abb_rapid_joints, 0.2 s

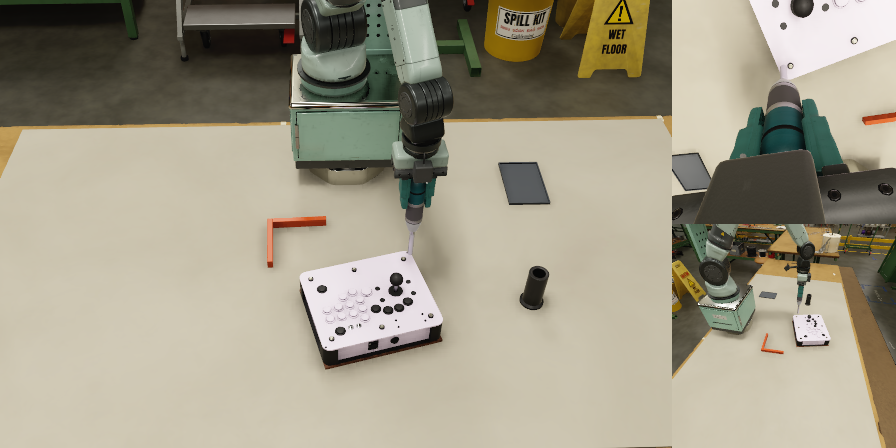R joints -19 27 2 117 -2 36 18, 394 116 228, 1 0 -100, 6 -100 0, 33. Camera 1419 -57 1168, -71 2 -70, 2 100 0
MoveAbsJ [-18.9,26.6,1.7,117.0,-1.5,36.2,18.3], vmax, fine, tool0;
g_MoveTo 33.0;

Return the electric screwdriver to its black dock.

MoveAbsJ [-22.2,28.4,1.9,111.6,-1.6,39.8,21.7], vmax, fine, tool0;
g_MoveTo 0.0;
